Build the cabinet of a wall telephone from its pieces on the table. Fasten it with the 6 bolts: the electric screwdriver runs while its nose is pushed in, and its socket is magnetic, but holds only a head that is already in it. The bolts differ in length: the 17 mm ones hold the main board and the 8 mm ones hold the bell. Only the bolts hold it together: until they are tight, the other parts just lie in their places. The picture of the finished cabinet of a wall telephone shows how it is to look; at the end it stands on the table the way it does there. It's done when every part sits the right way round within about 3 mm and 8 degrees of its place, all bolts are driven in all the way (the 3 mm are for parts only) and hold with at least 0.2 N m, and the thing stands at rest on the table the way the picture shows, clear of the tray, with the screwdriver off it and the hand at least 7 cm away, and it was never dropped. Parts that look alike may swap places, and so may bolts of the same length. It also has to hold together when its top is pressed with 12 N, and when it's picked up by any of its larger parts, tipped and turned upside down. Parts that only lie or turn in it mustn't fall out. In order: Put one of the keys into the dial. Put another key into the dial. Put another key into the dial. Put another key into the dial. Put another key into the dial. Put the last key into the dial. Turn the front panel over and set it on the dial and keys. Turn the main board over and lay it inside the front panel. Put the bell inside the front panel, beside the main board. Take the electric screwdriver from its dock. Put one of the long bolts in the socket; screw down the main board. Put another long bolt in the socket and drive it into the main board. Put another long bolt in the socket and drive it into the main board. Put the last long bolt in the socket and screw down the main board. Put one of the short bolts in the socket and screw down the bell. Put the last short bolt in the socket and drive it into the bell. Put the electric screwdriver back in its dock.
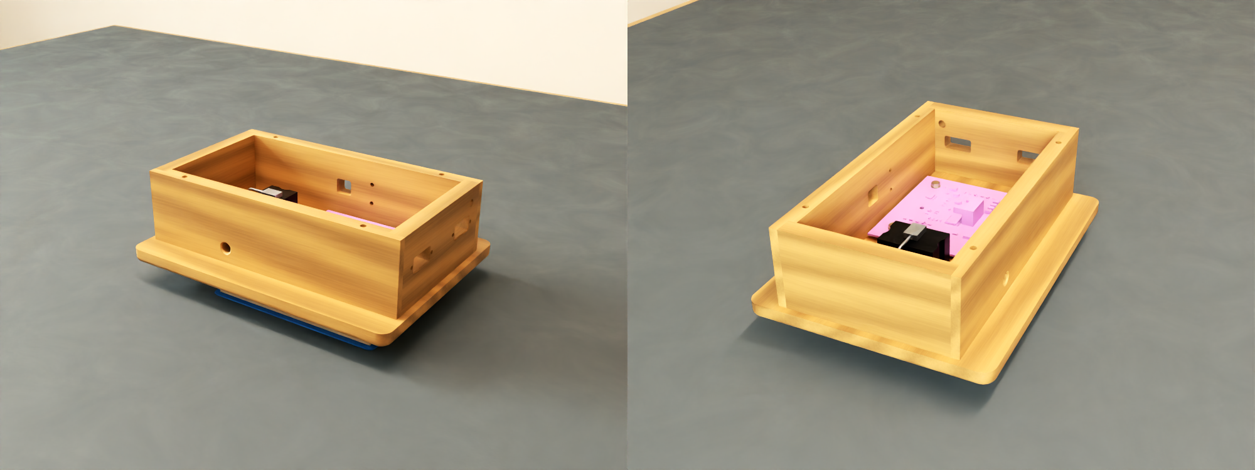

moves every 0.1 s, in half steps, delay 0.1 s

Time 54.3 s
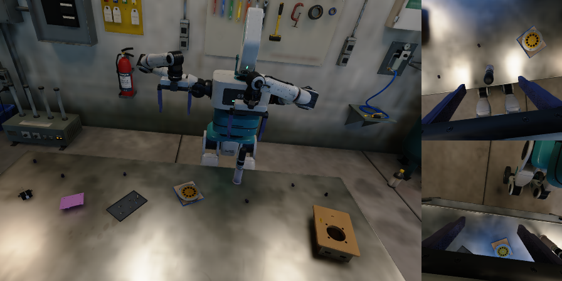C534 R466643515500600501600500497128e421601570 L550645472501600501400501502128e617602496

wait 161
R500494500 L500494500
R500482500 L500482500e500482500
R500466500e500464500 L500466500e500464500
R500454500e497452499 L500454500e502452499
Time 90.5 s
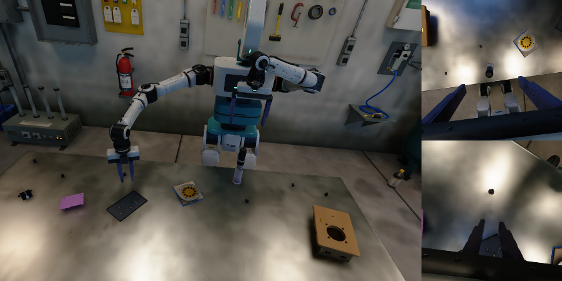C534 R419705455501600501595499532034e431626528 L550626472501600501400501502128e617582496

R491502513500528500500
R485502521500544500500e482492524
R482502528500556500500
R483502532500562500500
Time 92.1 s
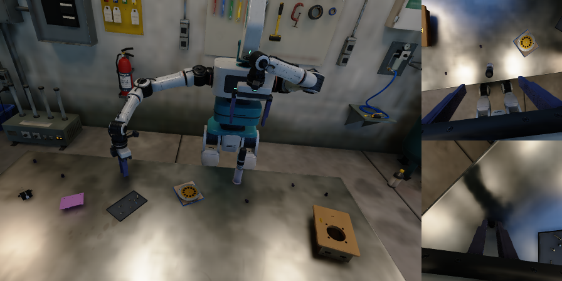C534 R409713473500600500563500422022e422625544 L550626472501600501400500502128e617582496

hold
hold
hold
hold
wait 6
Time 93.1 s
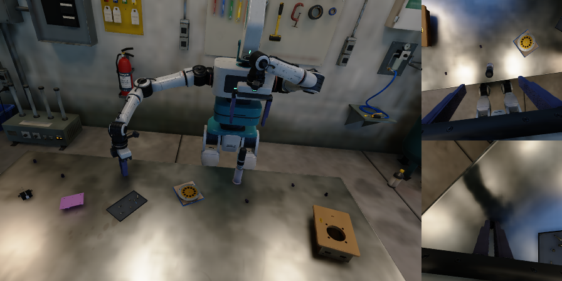C534 R409713472500600500563500422010e422625544 L550626472501600501400501502128e617582496

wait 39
R500496500
R501476502
R502452503
R499430503
R498420501
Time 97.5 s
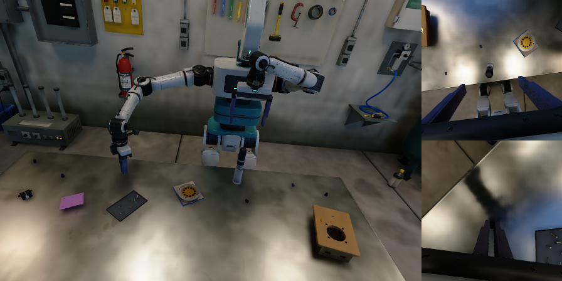C534 R409706473500600500563500422010e421622546 L550626472501600501400501502128e617583496

R498422501
R500432500
R500448500
R499464498
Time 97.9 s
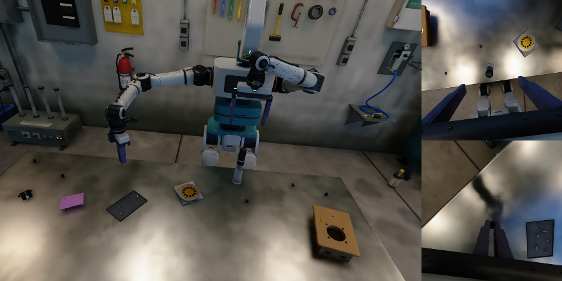C534 R409691473500600500563500422010e420619547 L550626472501600501400501502128e617583496

R500482500
hold
hold
hold
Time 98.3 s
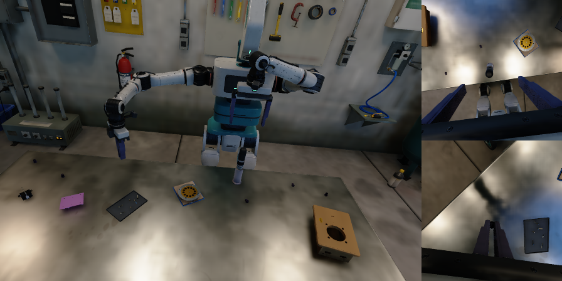C534 R409686473500600500563500422010e420618547 L550626472501600501400501502128e617583496

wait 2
B505500500
B515500500
B524500500
B524500500
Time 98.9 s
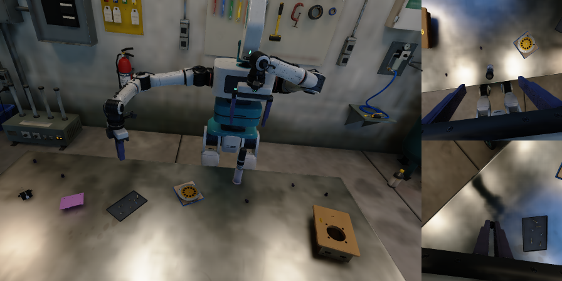C534 R408686467500600500563500422010e420618542 L550626467501600500400500502128e617582491

hold
hold
R499496506497500499500
hold
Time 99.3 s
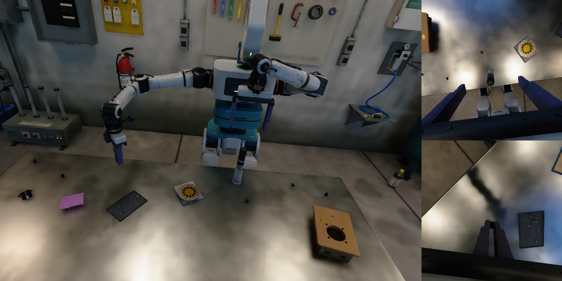C534 R408686464500600500563500422010e420618538 L550626464501600501400501502128e617583487

hold
hold
R500498500
hold
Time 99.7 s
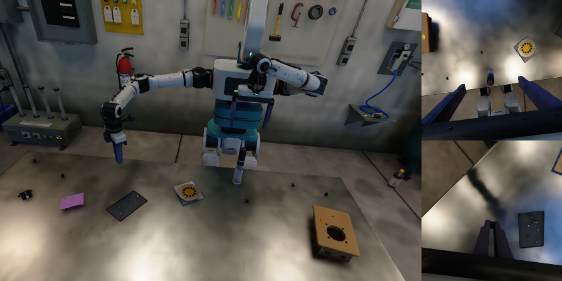C534 R408686464501600500563499422010e420618539 L550626464501600501400501502128e617583488

hold
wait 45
L500500500500500500460
R517502496500504500500 L502502496500498500460
R541506493500510500500 L505508490500496500460e507494503
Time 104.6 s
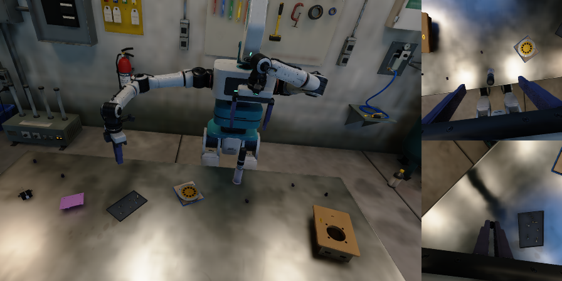C534 R408686464501600500563499422010e420618539 L550626464501600501400501502128e617582488

R568510487500514500500 L510534479497492499500e515496502
R585512481500518500500 L513566473496490500500
R596514479500522500500 L515590471496488500460
R600512479502522499500 L518596472496488500460e524542489
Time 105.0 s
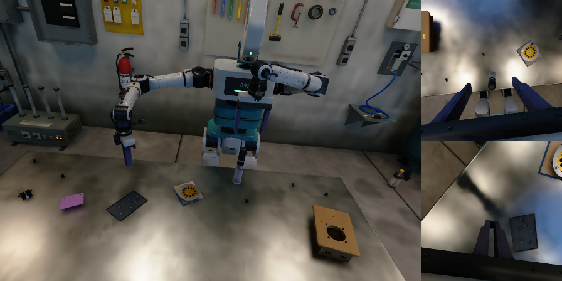C534 R424689461500600500553500415010e421619535 L552636459501600499400501496088e621586486

R600510481501522497500 L516598473496488500460
R598510482499522498500 L512598471497488499460
R598512482500522500500 L513600468497488499460
R597514481500522500500e526510455 L515598467494488499471
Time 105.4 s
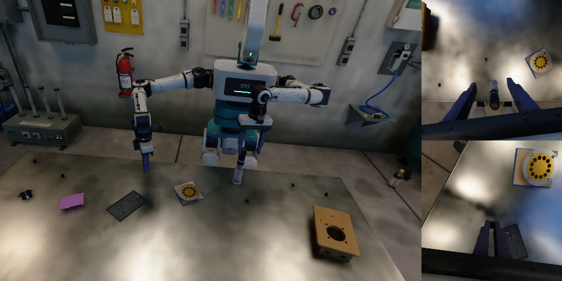C534 R446691456500600500537500407010e425623527 L555658453502600496401501486052e624597484

R597512481501522497500 L516598469494488499500
R595510482499524498500 L512600471496488500500
R594516480500524500500 L512600471496488500500
R596518476500522500500 L513596473494488499500
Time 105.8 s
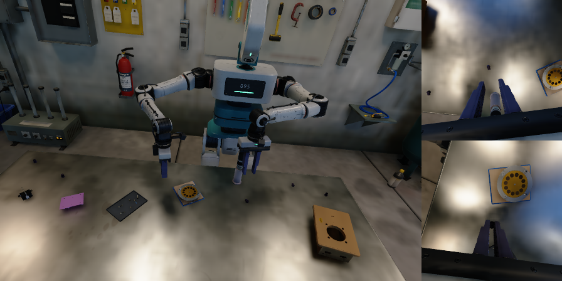C534 R467694452500600500521500402010e433626516 L558680446503600494403501477034e624608483

R599518477499522498500 L513586475496490500500
R600514479499522498500e555512448 L512578478496492500500
R594516480499520498500 L511564484
R581520482500516500500 L506550491498498501500
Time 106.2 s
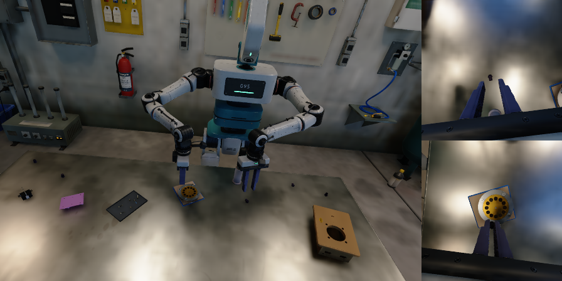C534 R486697448500600500506500400010e441629508 L561697441504600492404501471034e623616483

R553528490500512500500 L504530495
R524534497
R506526501
hold
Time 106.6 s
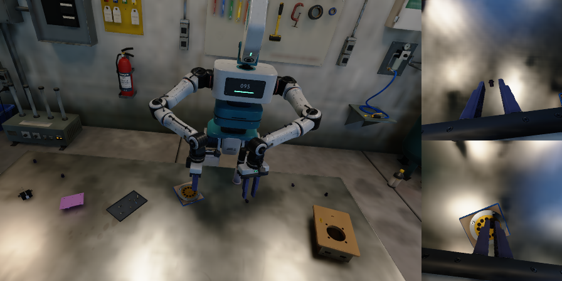C534 R498703445500600500497500400010e450633502 L562704440503600491405500470034e623620483

R500502500
hold
hold
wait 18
R500504500
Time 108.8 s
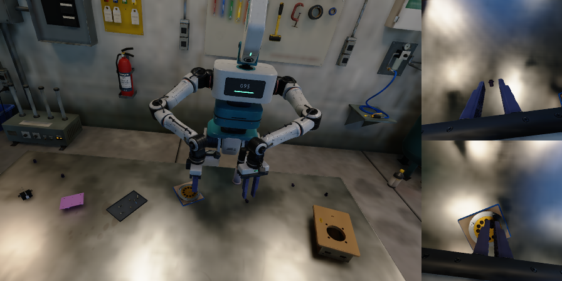C534 R498704445500600500497500400010e450633502 L562704440503600491405500470034e623620483

R500508500
R502512499498498501500
R500512500
R498512501500500500500
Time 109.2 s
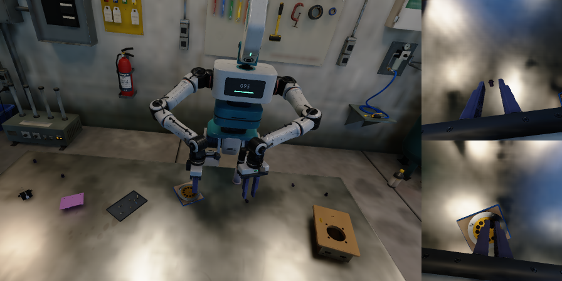C534 R499707445500600499498499400010e450634502 L562704440503600491405500470034e623620483

R498510501
R501506502
R503506501
R500506500
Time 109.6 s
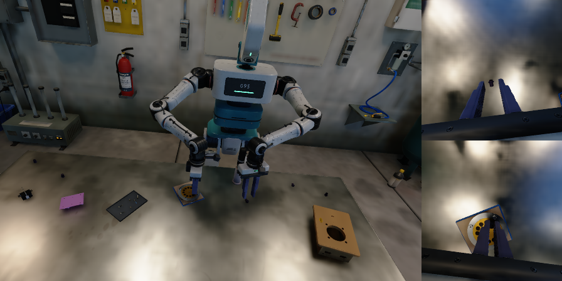C534 R499708446500600500497500400010e450635502 L562704440503600491405500470034e623620483

R500506500
R500506500
R500506500
hold
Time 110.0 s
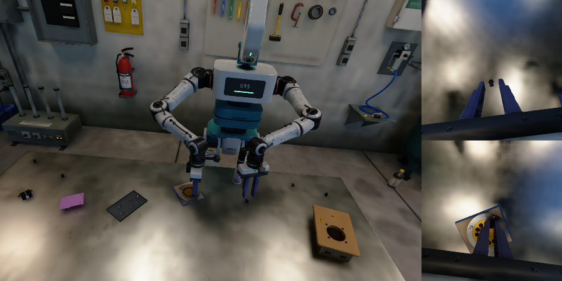C534 R499710446500600500497500400010e451636502 L562704440503600491405500470034e623620483

R500500500
hold
hold
hold
R500500500500500500514
R500500500500500500505
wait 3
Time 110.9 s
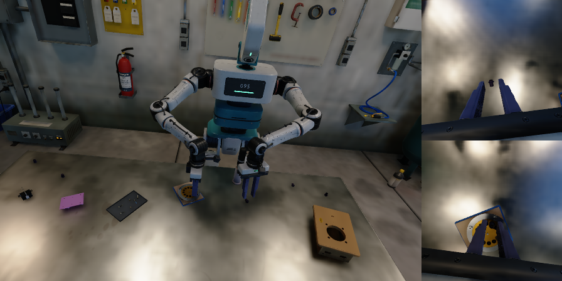C534 R499710446500600500497500400016e451636502 L562704440503600491405500470034e623620483

hold
R500498500
R500484500
R498468501
R499464503
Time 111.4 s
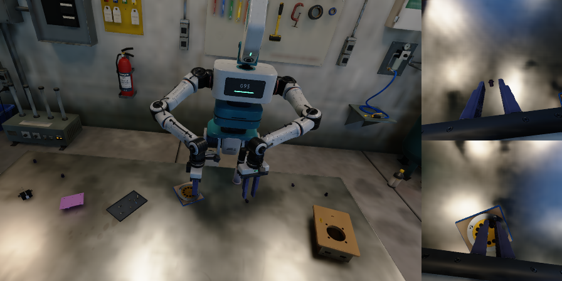C534 R499707445500600499497499400015e450634502 L562704440503600491405500470034e623620483

R500468504
R501478502
Re499490498
hold
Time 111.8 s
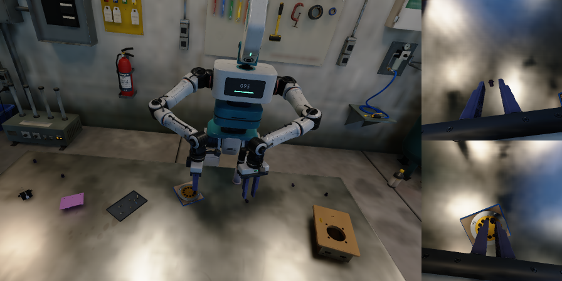C534 R499701446500600499497499400015e449632502 L562704440503600491405500470034e623620483

hold
hold
hold
hold
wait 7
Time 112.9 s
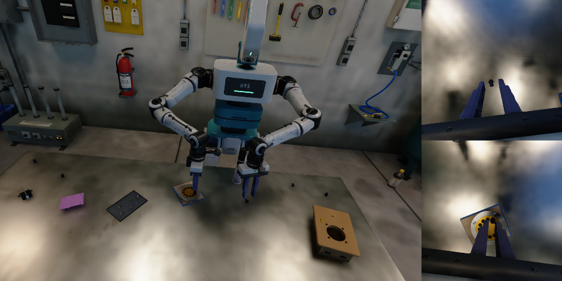C534 R499702446500600500497500400015e449632502 L562704440503600491405500470034e623620483

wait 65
L502508499500500500493
L505522497
L507532496
L506536494
L502534496e491512501
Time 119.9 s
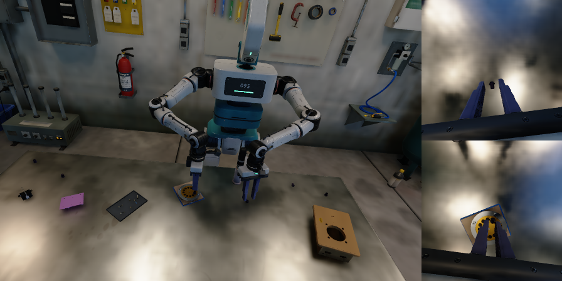C534 R499702446500600500497500400015e449632502 L563709439503600491405500470028e622623483

L500526496
L499518498
L500510500
hold
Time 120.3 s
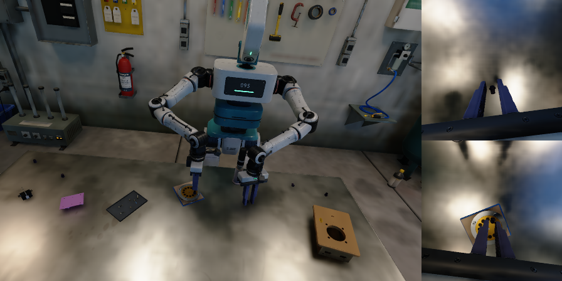C534 R499702446500600500497500400015e449632502 L563714438503600491405500470027e621625484

L500500500
L500500500500500500473
hold
hold
hold
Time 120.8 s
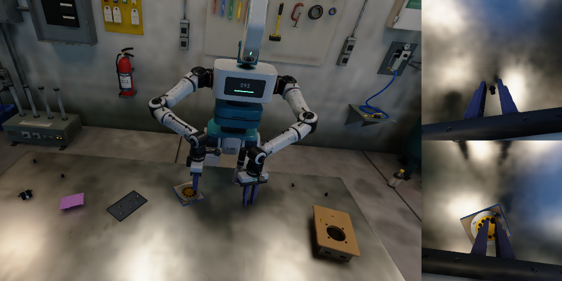C534 R499702446500600500497500400015e449632502 L563714438503600491405500470017e621625484

hold
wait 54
R500498500500500500519
R502484499500496500500 L498482501
R504462500497490499500 L497458502502498503500
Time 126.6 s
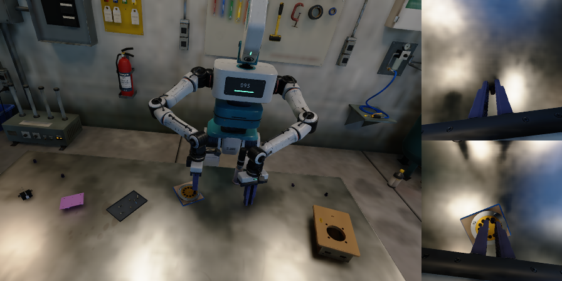C534 R499701446500600500498500400015e449631502 L563714438503600491405500470015e621624484

R511442502493472497500 L487436509508490516500
R520430506490454495500 L474426519517482530500
R528424511488446493500 L465422523525476539500
R530424514488444493500 L461426525528474544500e546498509
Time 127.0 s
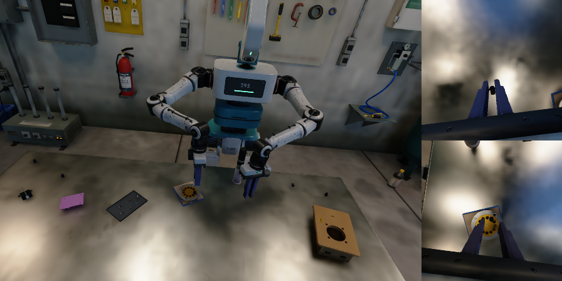C534 R501690447503600495518495402034e447627503 L560702440492600497408491463015e627621484

R530426517487444494500e484470505 L462428526529474545500
R530426517486444497500 L461424528532474546500
R532424517485444498500 L460420526536474546500
R536430522485444498500 L460422523537476543500
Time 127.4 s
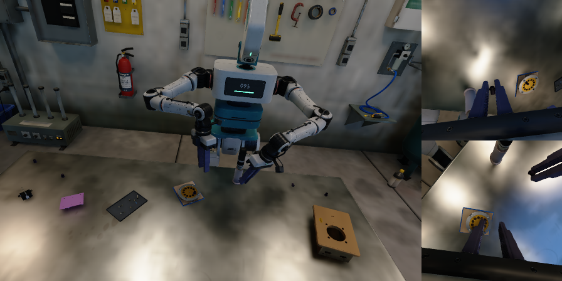C534 R508673450510599487557483419034e443621504 L551685446459590513423473442015e637621486

R537430521485446498500 L460420523537478543500
R536430522483446499500 L461418525539478542500
R536428520479446501500 L461420525539480542500
R535430521481446503500 L462426522539484539500
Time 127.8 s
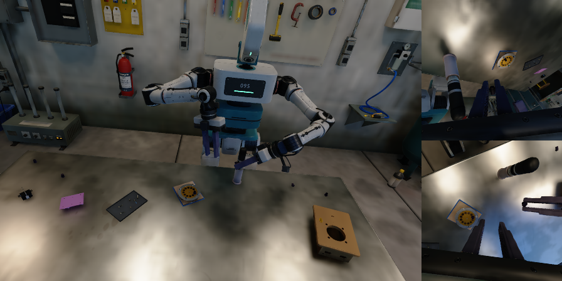C534 R516657454518596480584474453034e443616504 L543668452430567526445472421015e642627489

R537432521479446504500 L469436518533488533500
R542438521479446504500e507470493 L479448511525490524500e508516509
R547454522479450504500 L490468506514494515500
R551472520481456503500 L497488502
